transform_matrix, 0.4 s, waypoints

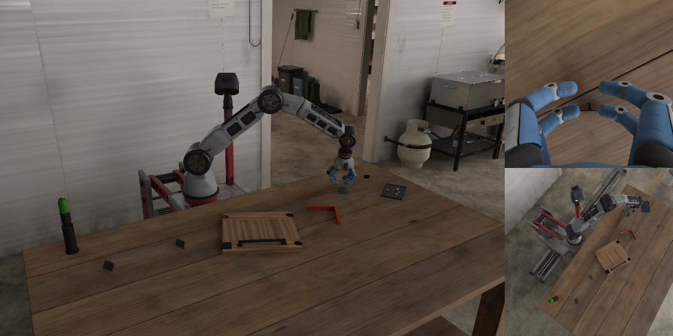R 627 584 43, -21 10 -97, 43 90 0, 26, tips 18 -22 131, 18 20 131, -18 21 131, -18 -21 130. Base. Camera 2031 -683 881, -81 45 -38, 49 87 0
matrix: -0.879 0.427 -0.214 0.627 0.414 0.904 0.103 0.584 0.237 0.002 -0.971 0.043; gripper: 0.026; thumb: 0.018 -0.022 0.131; index: 0.018 0.020 0.131; middle: -0.018 0.021 0.131; ring: -0.018 -0.021 0.130
base: 0.000 0.000 0.000

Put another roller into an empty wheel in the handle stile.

matrix: -0.693 0.427 -0.580 0.644 0.327 0.904 0.275 0.577 0.642 0.000 -0.767 0.047; gripper: 0.048; thumb: 0.018 -0.032 0.131; index: 0.018 0.032 0.131; middle: -0.018 0.032 0.131; ring: -0.018 -0.032 0.130
